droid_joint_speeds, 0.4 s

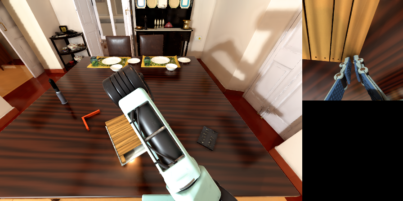R joints -43 53 -30 80 9 37 51, 653 201 67, 33 -17 -93, 50 86 2, 10. Torso joints 304. Base. Camera 5 135 688, 75 -1 -66, -1 -100 0

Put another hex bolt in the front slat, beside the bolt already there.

[-0.02, -0.13, -0.03, -0.02, -0.04, 0.14, -0.02, 0.93, 0.000, 0.000, 0.000, 0.000]
